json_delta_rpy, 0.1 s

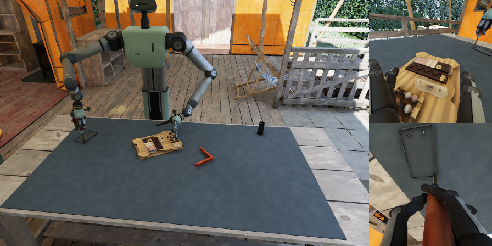R 504 -412 129, 11 -13 -99, 35 93 -8, 24, tips 0 -12 142, 23 -10 143, 0 30 148, -23 -2 145. L 420 161 94, 74 -64 -21, -65 -76 0, 126, tips 0 76 145, 23 -102 130, 0 -74 147, -23 -102 129. Base. Camera 1806 425 987, -85 -7 -52, -8 100 0

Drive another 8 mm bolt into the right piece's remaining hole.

{"right": {"position": {"x": 1.7, "y": 0.0, "z": 2.6}, "rotation": {"roll": 0.0, "pitch": -0.4, "yaw": 1.6}, "grip": 0.08}}
